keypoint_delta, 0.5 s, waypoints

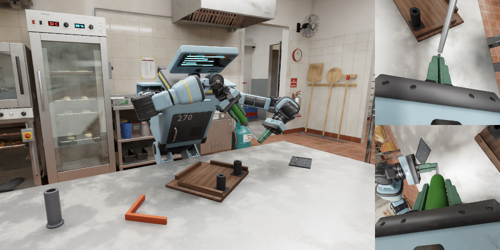R 240 166 1073, 61 77 20, -70 64 -31, 34. L 352 291 1110, -70 68 -21, -29 -1 96, 2. Base. Camera 421, 0 19 98, 100 1 0

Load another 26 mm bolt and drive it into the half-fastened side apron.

R499499500494507498508494504 L496497499499500504501500496 B500500500
